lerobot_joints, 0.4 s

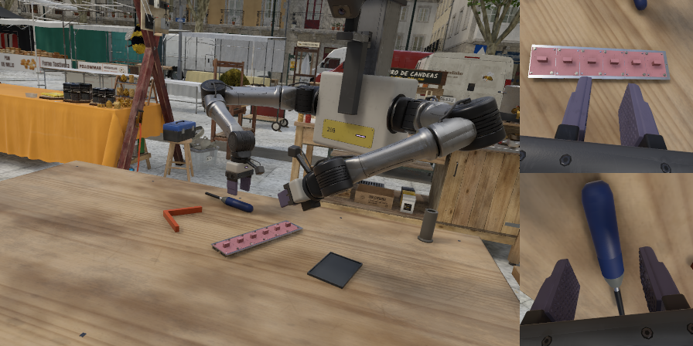R joints 90 51 -116 125 -106 68 -22, 396 -215 74, 0 2 -100, 99 16 1, 60. L joints 100 41 -123 93 -17 45 -95, 530 124 175, -15 -80 -58, -98 19 0, 30. Torso joints 288. Base. Camera 1240 689 501, -69 -66 -28, -71 70 9
{"right_j1.pos": 89.7, "right_j2.pos": 50.5, "right_j3.pos": -115.7, "right_j4.pos": 124.9, "right_j5.pos": -105.6, "right_j6.pos": 68.0, "right_j7.pos": -22.0, "right_grip.pos": 64, "left_j1.pos": 99.6, "left_j2.pos": 40.9, "left_j3.pos": -123.1, "left_j4.pos": 92.9, "left_j5.pos": -17.4, "left_j6.pos": 45.1, "left_j7.pos": -94.5, "left_grip.pos": 32, "t1.pos": 288.0, "forward.pos": 0.0, "left.pos": 0.0, "turn_left.pos": 0.0}

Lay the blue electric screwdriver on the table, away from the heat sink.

{"right_j1.pos": 94.2, "right_j2.pos": 52.0, "right_j3.pos": -112.6, "right_j4.pos": 127.5, "right_j5.pos": -99.7, "right_j6.pos": 72.2, "right_j7.pos": -22.9, "right_grip.pos": 64, "left_j1.pos": 99.6, "left_j2.pos": 40.9, "left_j3.pos": -123.1, "left_j4.pos": 92.9, "left_j5.pos": -17.4, "left_j6.pos": 45.1, "left_j7.pos": -94.5, "left_grip.pos": 32, "t1.pos": 288.0, "forward.pos": 0.0, "left.pos": 0.0, "turn_left.pos": 0.0}
